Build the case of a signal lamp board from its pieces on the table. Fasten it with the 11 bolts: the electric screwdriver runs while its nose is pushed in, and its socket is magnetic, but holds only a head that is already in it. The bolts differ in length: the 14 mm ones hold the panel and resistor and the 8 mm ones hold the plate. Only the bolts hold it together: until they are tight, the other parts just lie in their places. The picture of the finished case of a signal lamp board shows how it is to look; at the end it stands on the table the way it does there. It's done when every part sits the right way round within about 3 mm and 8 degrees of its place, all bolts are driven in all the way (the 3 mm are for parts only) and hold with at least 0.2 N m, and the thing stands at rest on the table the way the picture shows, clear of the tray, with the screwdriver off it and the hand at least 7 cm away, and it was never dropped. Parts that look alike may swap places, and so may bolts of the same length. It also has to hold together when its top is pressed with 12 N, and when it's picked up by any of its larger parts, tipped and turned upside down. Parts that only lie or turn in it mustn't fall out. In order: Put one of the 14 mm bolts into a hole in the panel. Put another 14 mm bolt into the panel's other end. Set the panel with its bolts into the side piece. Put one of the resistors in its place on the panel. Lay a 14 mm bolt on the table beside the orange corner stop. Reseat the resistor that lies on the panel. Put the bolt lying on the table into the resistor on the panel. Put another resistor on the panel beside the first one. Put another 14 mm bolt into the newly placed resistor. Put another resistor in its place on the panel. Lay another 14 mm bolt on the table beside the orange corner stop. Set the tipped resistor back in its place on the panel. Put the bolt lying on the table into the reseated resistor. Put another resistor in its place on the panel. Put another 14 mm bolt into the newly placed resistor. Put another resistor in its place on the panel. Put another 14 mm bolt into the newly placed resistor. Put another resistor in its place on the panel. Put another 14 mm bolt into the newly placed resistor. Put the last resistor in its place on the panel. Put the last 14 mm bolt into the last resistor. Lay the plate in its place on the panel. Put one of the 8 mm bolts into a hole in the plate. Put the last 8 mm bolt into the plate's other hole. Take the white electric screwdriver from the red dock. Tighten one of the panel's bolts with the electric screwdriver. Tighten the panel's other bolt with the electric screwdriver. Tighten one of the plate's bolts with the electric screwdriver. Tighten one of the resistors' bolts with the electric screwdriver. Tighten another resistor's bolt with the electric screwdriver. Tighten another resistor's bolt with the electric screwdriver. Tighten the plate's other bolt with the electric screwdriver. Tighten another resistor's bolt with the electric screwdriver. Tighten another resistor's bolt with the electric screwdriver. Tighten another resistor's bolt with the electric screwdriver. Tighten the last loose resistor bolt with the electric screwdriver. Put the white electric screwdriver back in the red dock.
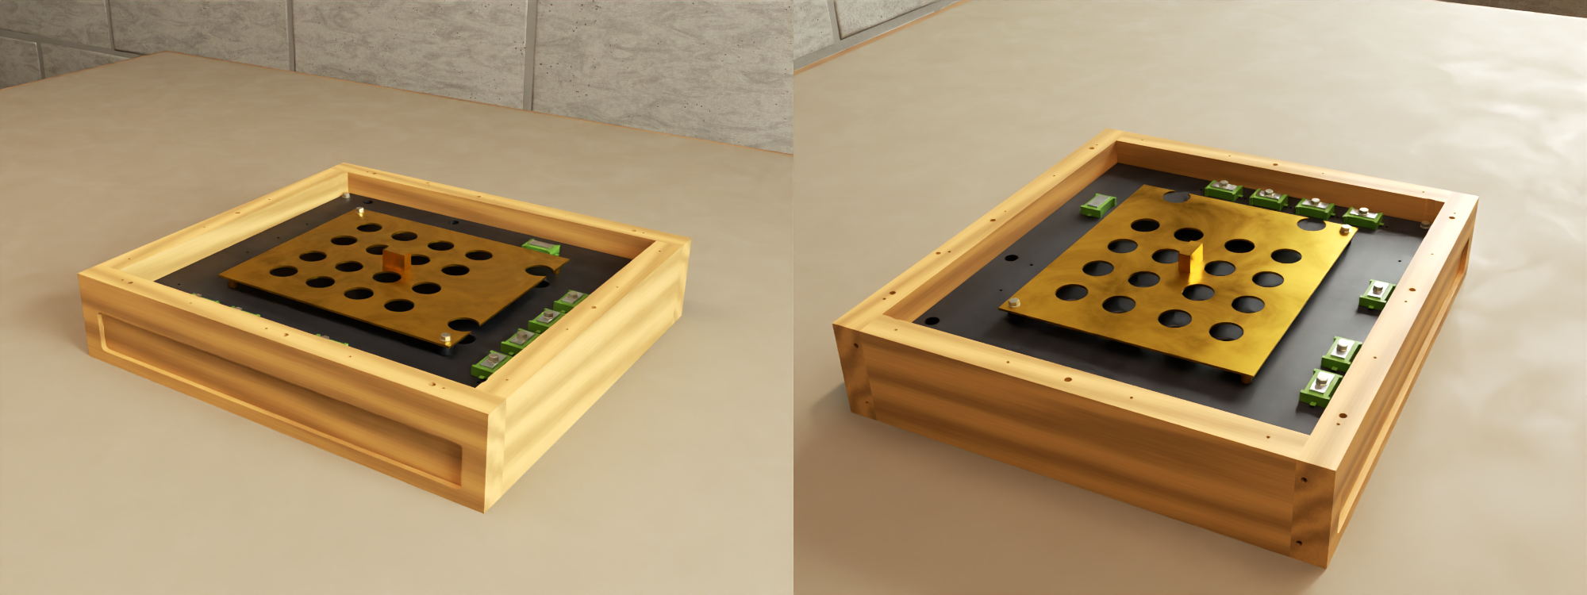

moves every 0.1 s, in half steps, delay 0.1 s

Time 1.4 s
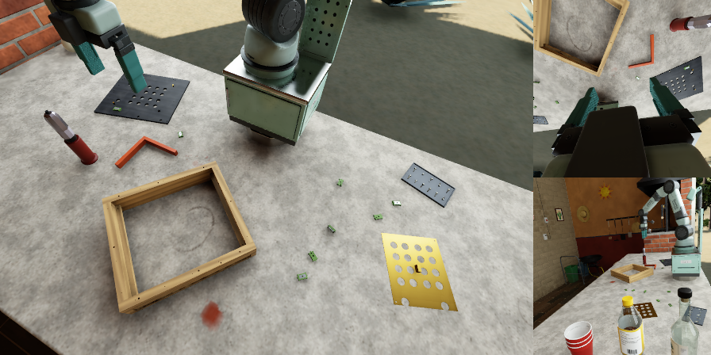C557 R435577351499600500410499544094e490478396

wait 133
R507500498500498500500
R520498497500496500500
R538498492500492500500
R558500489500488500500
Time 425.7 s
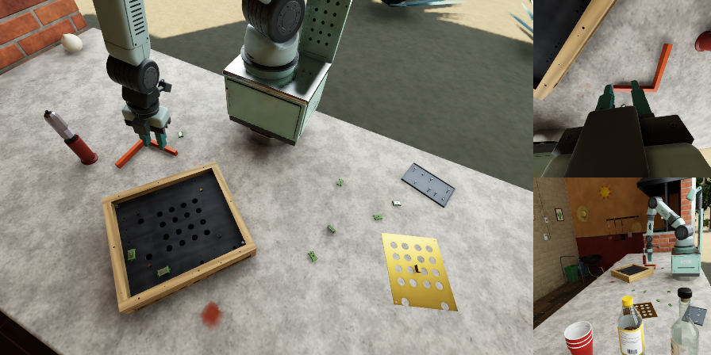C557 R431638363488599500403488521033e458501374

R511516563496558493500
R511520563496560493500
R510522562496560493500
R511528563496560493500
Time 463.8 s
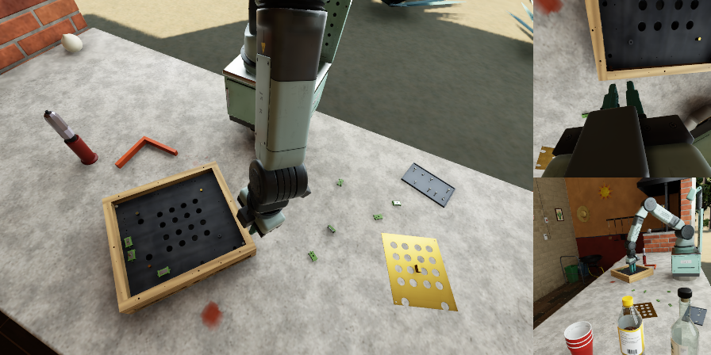C557 R504637303483598506444486582018e509509341

R602500524499494507500
R602502527497494509497
R602502529496494507500
R601502531497494506500
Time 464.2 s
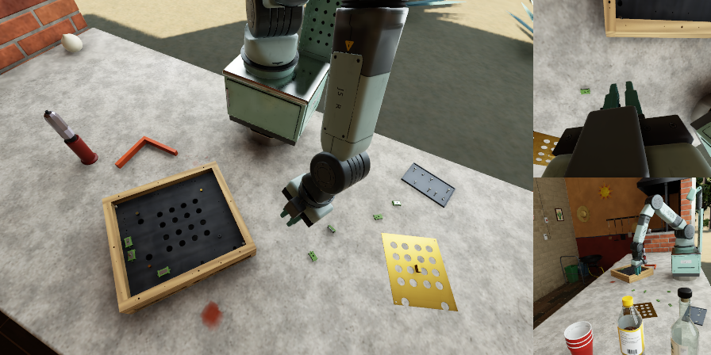C557 R526637308477597503441484579015e529508344

R602502535496494507500
R598502536496494507500
R598502536494494506500
R597502535494494506497e566510538
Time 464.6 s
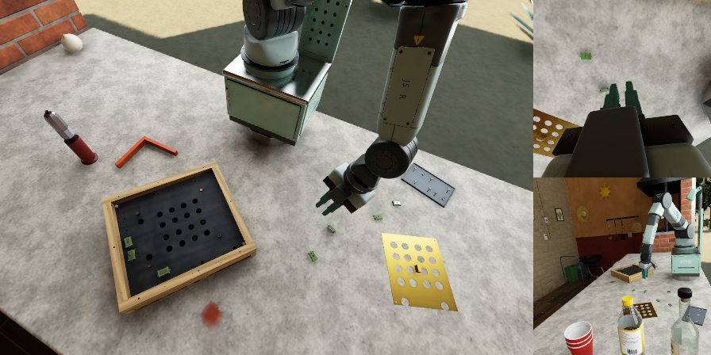C557 R548637316472596498438483577015e548509352

R601504539494492506507
R598506542493494504500
R598504542492494506500
R580504535493494504500e546516536
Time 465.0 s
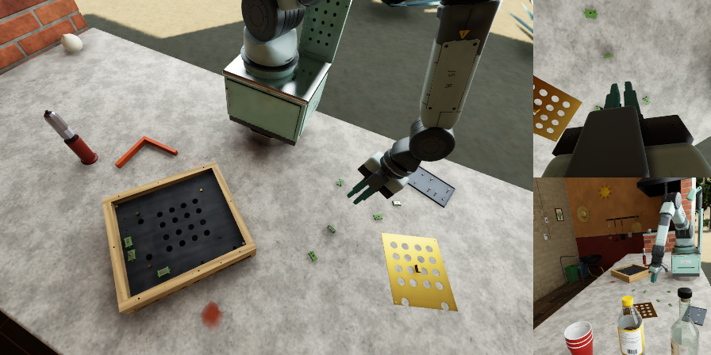C557 R570638325468594492436485575012e563512361

R541502520e513506507
R511500505e490500487
R516502507499498501503e496502490
R551504525496496501500
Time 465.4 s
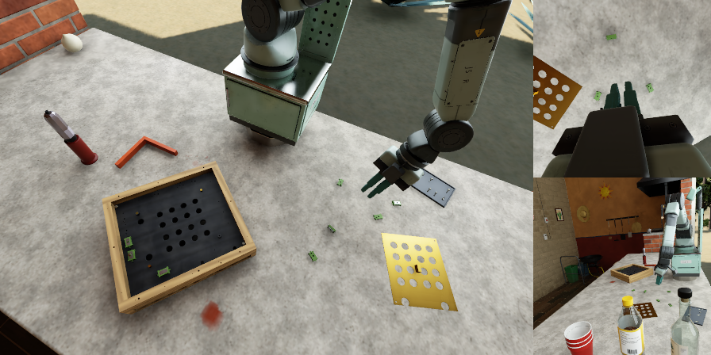C557 R579638328467594489434485574015e567514364

R583506541492494503496
R593508548490492504500
R591510549490492504500
R593512554490492502506
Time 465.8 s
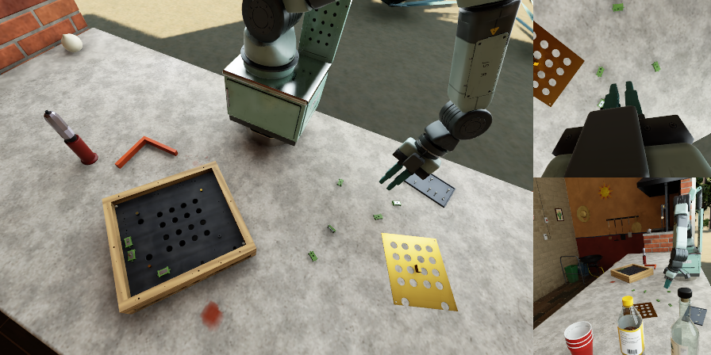C557 R596640337465592482431488571011e576518371

R591512555489492500500
R592514558489492500500
R587516556489492500500
R584518554489492500500
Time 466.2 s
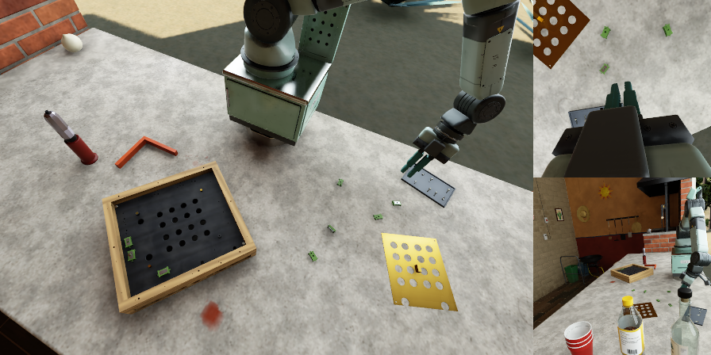C557 R617643349465590472427493568011e587526384

R580524555490492499500
R569532550491492497500e529556536
R553534537491494497500e522550518
R533528523
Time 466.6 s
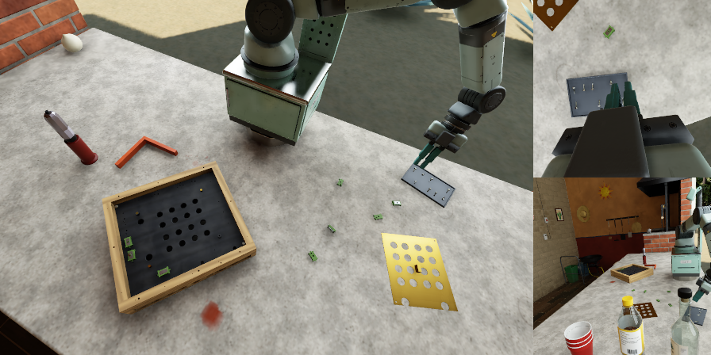C557 R633648360468587464423498564011e595538394

R517518514499498499500e507524501
R510510507499498499500
R504506501e500506492
hold
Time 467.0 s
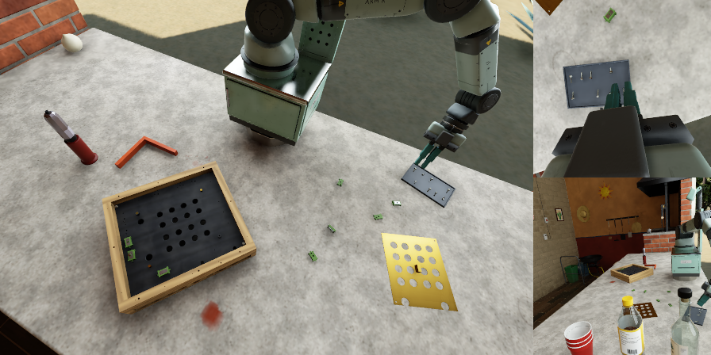C557 R636652363469587461422500563011e597544395

hold
hold
hold
hold
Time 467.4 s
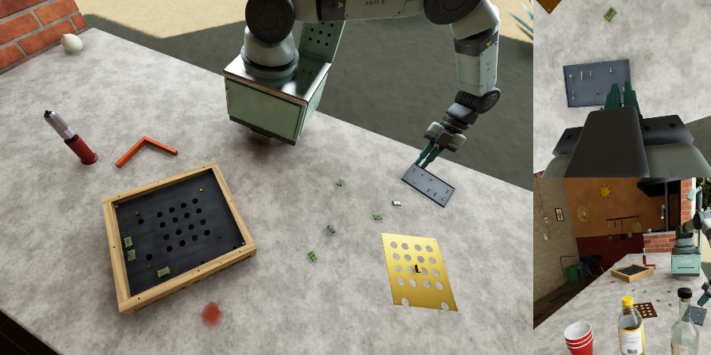C557 R637652363469587461422500563011e597544394

hold
hold
hold
hold
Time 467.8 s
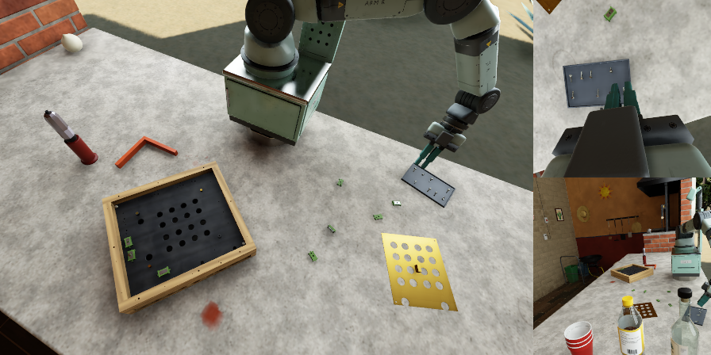C557 R637652363469587461422500563011e597544394

hold
hold
hold
hold
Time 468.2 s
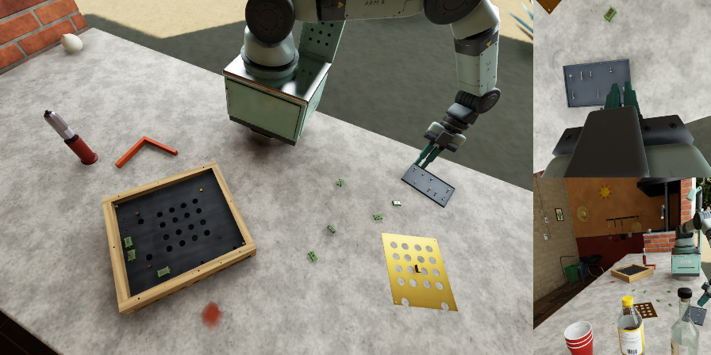C557 R637652363469587461422500563011e597544394

hold
hold
hold
hold
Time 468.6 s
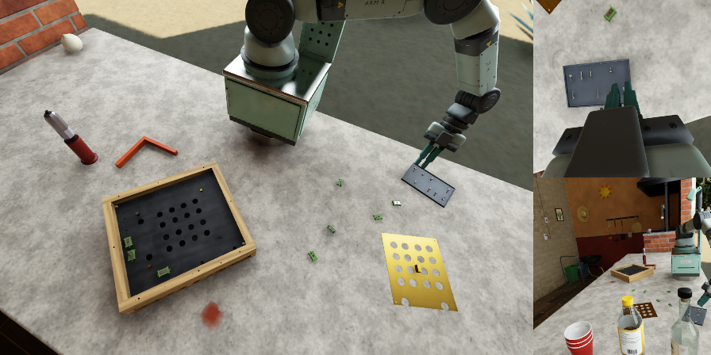C557 R637652363469587461422500563011e597544394

hold
hold
hold
hold
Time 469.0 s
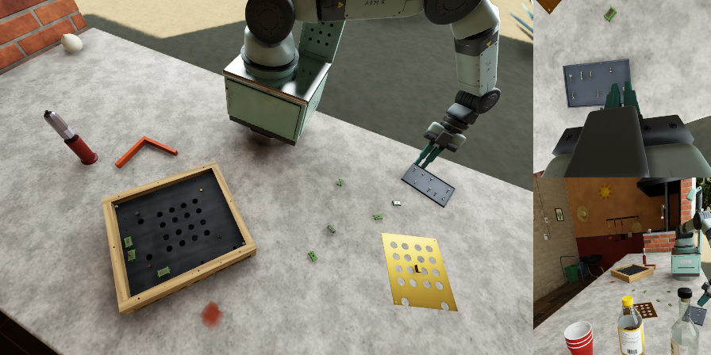C557 R637652363469587461422500563011e597544394

hold
hold
hold
hold
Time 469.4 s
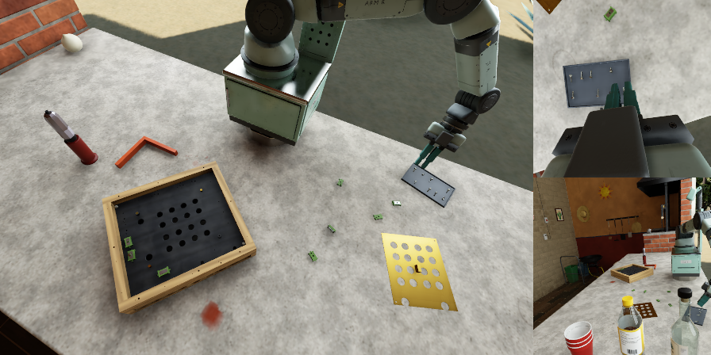C557 R637652363469587461422500563011e597544394

hold
hold
hold
Re498502490
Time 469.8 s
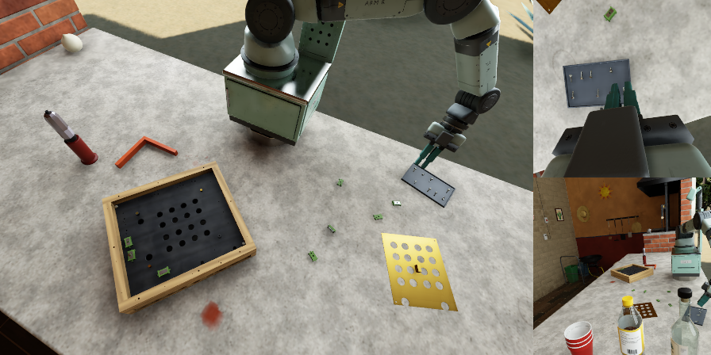C557 R637652363469587461422500563011e597544394

Re495504473
Re492506462
Re491508458
Re491510461
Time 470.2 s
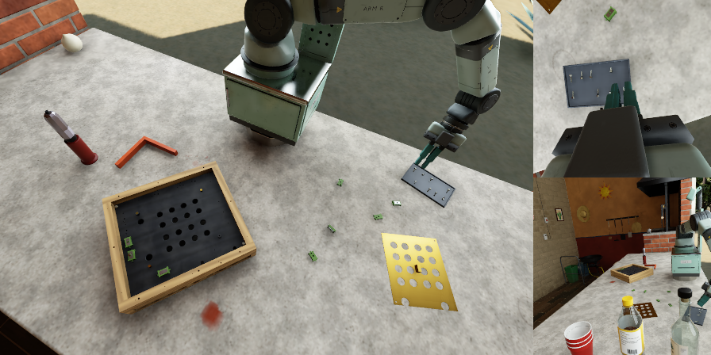C557 R637652363469587461422500563011e596545389

Re491514461
R499502499496500504500
R500504500490500507500
R501506501487500510500
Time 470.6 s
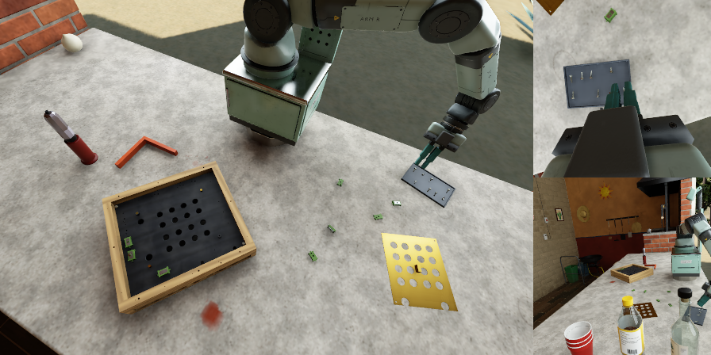C557 R637652363467585460422500563011e594548382

R500506500486500512500
R500506500486500512500
R501506501486500512500
R501508501485500513500
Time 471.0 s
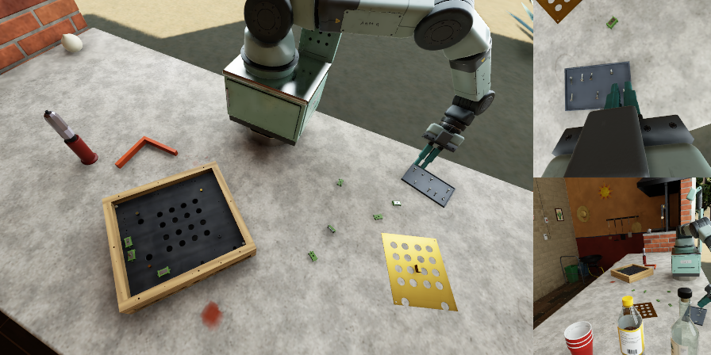C557 R637654363460578451422500563011e597554388

R500506500483500512500
R501506501485500510500e506546520
R503506500487500510500
R501506501490500510500
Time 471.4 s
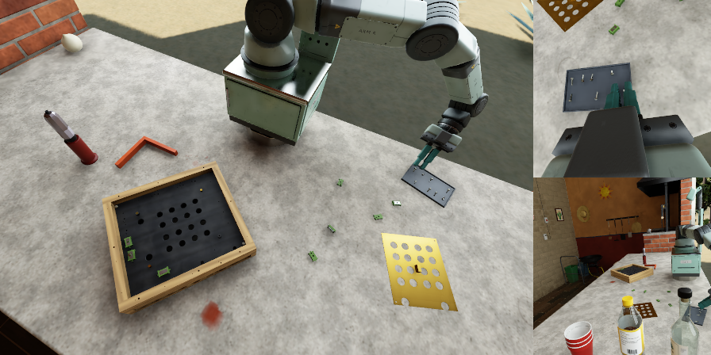C557 R637655364454568443423500563011e600564394

R501504501492500506500e502532507
R500506500494500503500
R499506499497500503500
R500504500e499514499
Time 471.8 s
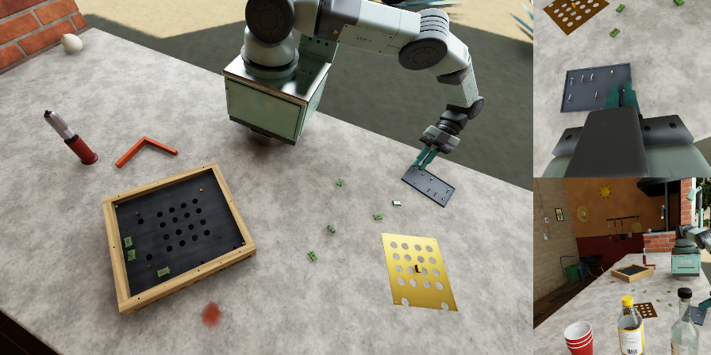C557 R637656364451563440423500564011e600571395

R500504500499500501500
R500504500
R500504500
R500504500
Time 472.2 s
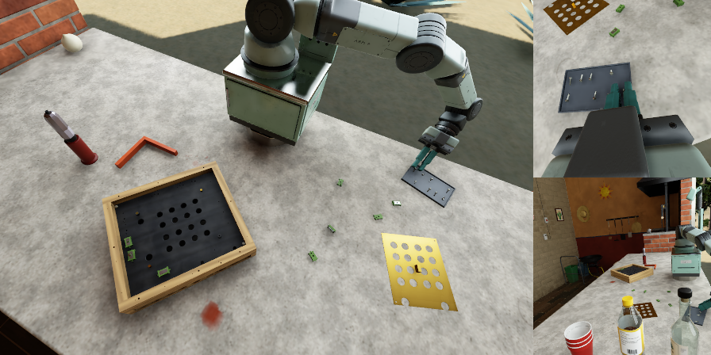C557 R637657364450562439423500564011e600574396

R500506500
R500500500
hold
hold
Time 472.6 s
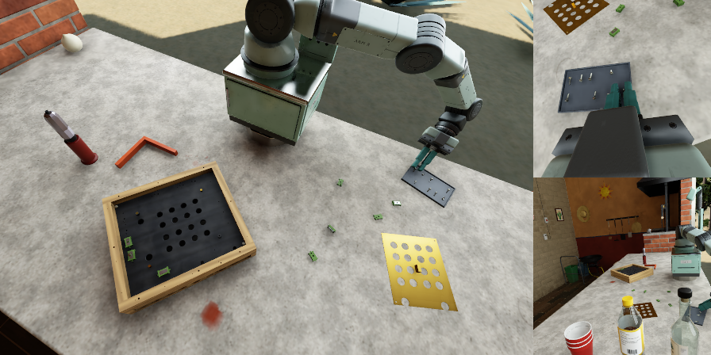C557 R637657364450562439423500563011e600574396

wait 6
R501500499
hold
R501502499
R501504499
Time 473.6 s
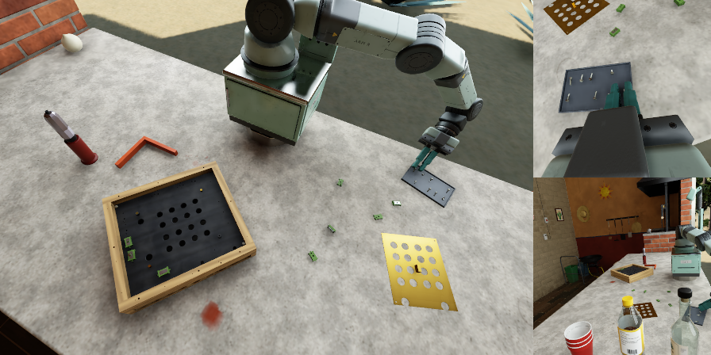C557 R637657363450562439423500564011e600574396

R500500500
hold
hold
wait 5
R501500499
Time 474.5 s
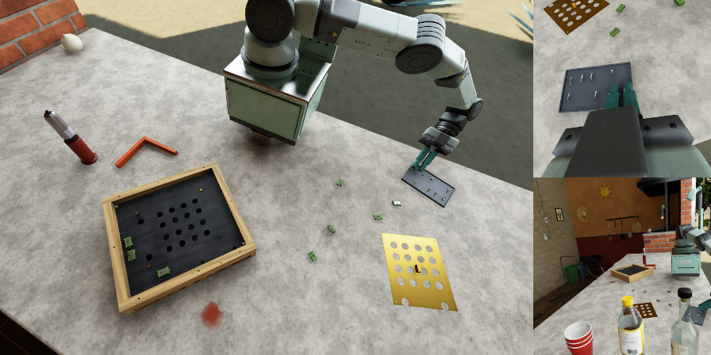C557 R637657363450562439423500564011e600574396

R503500497
hold
R501502499
R501504499
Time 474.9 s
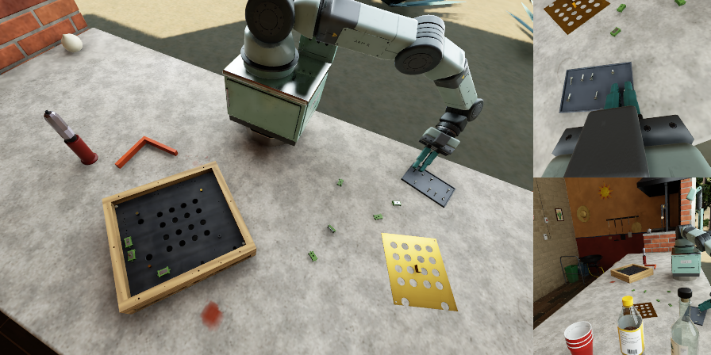C557 R638657363450562439423500564011e600575396

R501504501
hold
R500502500
R500504500
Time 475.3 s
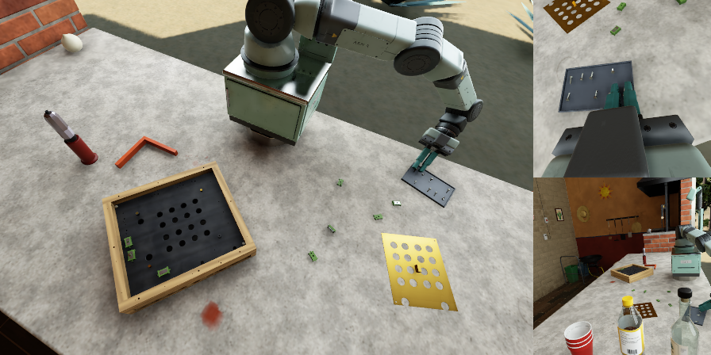C557 R638658363450562439423500564011e600576396

R500506500
R500500500
hold
hold
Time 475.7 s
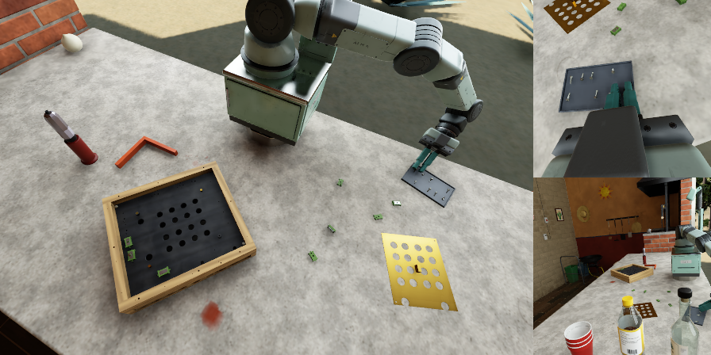C557 R638658363450562439423500563011e600576396

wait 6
R499502501500500500489
hold
hold
hold
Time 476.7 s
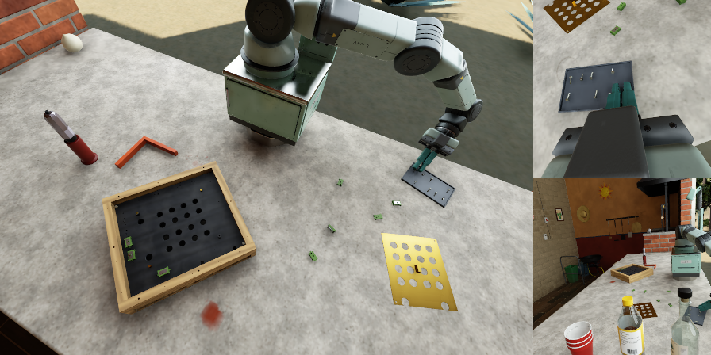C557 R638658363450562439423500564006e600576396

hold
hold
hold
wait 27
R499494499
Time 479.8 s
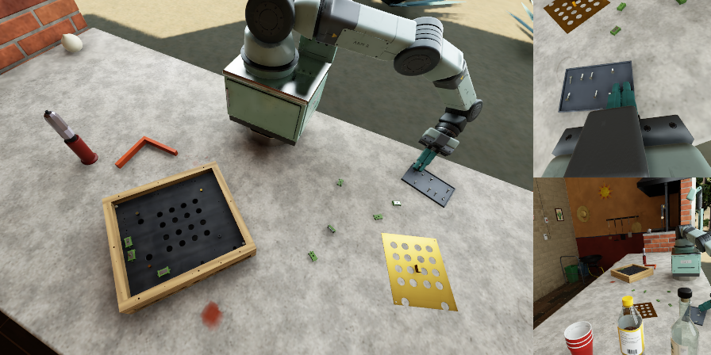C557 R638658363450562439423500564006e600576396

R499480499
R491462492506498503500
R474450481513494510500
R454448467523492514500
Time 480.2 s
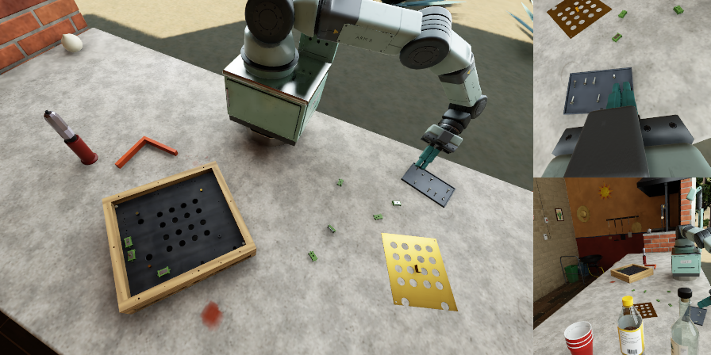C557 R636652362450563440422497562006e600570394

R434454456531488519500
R421464446537486522500
R416474443541484520500e449432409
R413478444543482519500
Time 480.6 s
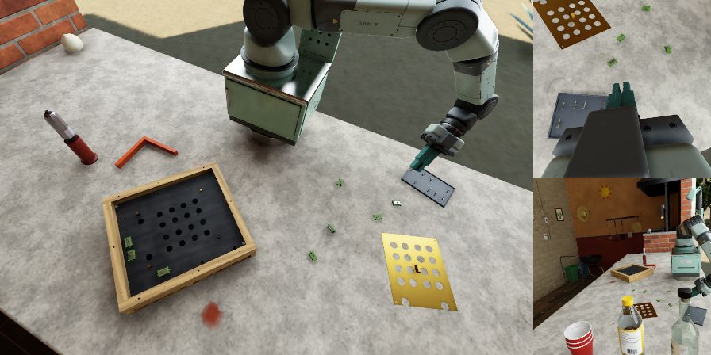C557 R621643352446568451418472550006e594550380

R413480446541480518500
R413484449540480513500
R411486448538480512500
R411488448538480509500e424464429
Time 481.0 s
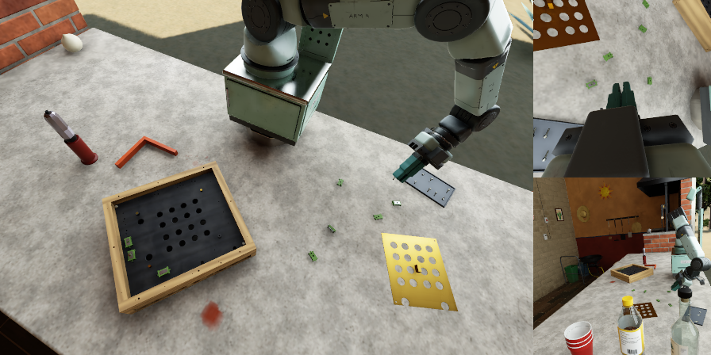C557 R602639340445575465417450524006e580537361

R410490449538478506500
R407492449537476505500
R404492452535476504500
R405494458534476502500e409474453
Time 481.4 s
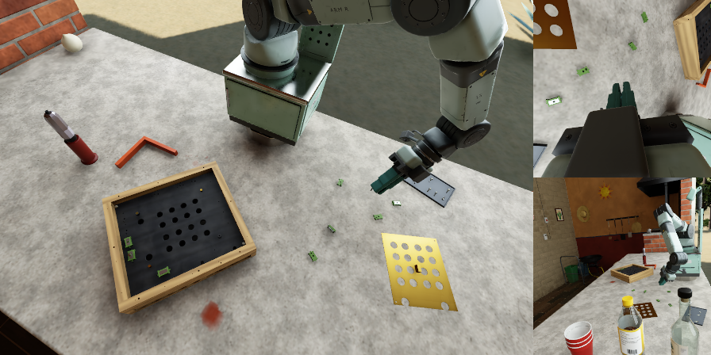C557 R581637329446581477418443494006e562529347

R406494459533474501500
R403494459532472498500
R403496462531472497500
R405498463530472495500
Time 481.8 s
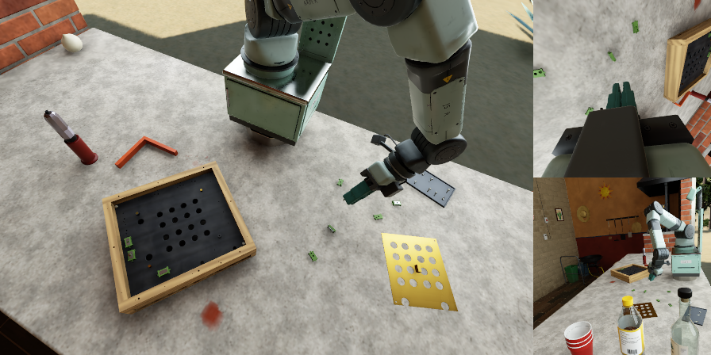C557 R560636320450586487422449464006e542522339

R402496464527472495500e401484482
R400496465525472494500
R400496468524472493500
R400496471522470491500
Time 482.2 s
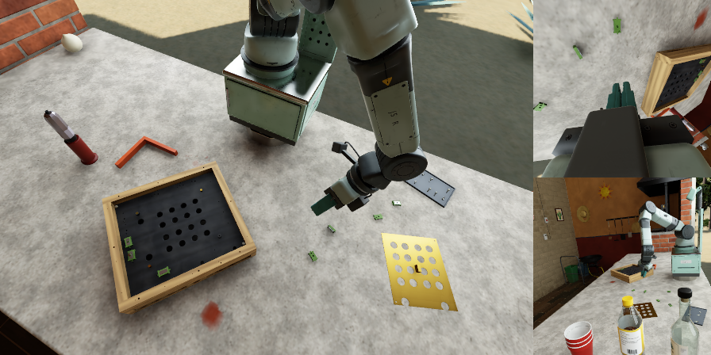C557 R538635312456590495431463438006e520519335

R399500472522468491500
R398502473521468490500
R399500475518468490500e404500513
R399500475515466490500
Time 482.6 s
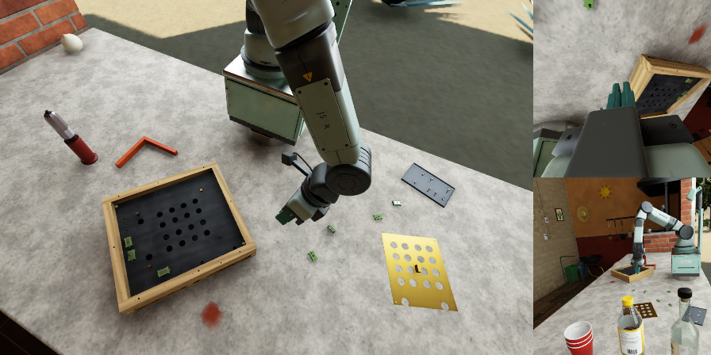C557 R516635306464593500446479419006e500517336

R399502478515466490500
R395502479514466488500
R399500481511466488500
R398502482511466488500
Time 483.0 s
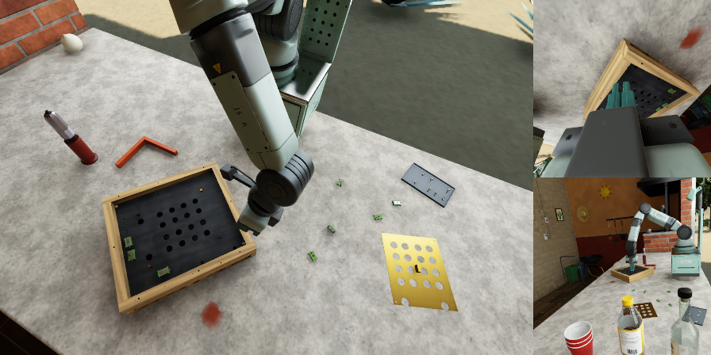C557 R493635301471596502467492406006e480517341

R401502485510466490500e419518535
R397502486507464490500
R394504489504464490500
R397506492504464490500
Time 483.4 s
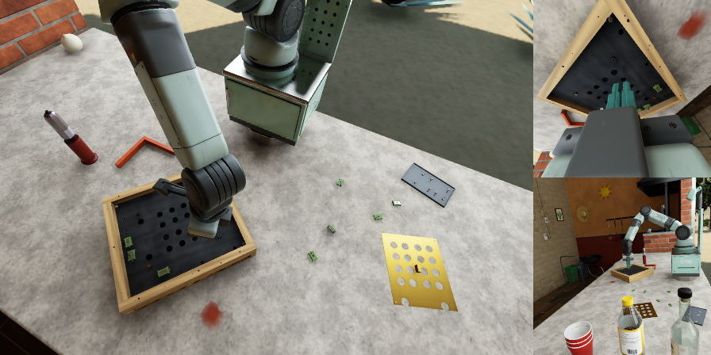C557 R471636298479598502493500400006e462521349

R394508492503462491500
R398510493501462493500
R395510496500462494500e437540545
R402512497497464494500
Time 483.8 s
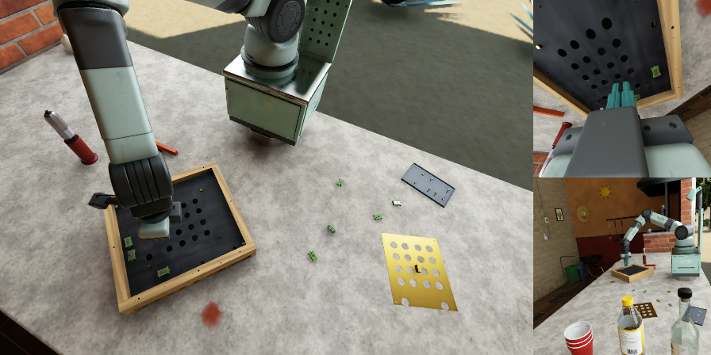C557 R448637297485599499521502402006e448527358

R414516497499468496500
R434518500499474499500
R458516501499484499500
R477512500497492500500
